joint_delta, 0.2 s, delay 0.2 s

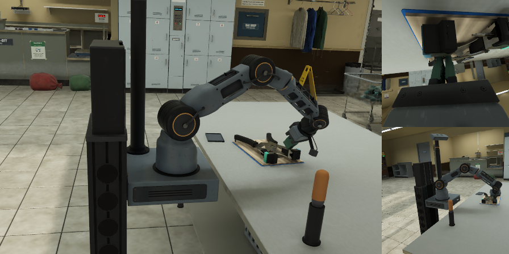R joints -9 53 75 42 70 55, 561 203 69, -26 58 -77, -92 -40 1, 5. Torso joints 430. Base. Camera -151 -1150 567, 20 93 -29, 98 -20 5

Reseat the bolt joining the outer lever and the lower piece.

R502494507501498496495
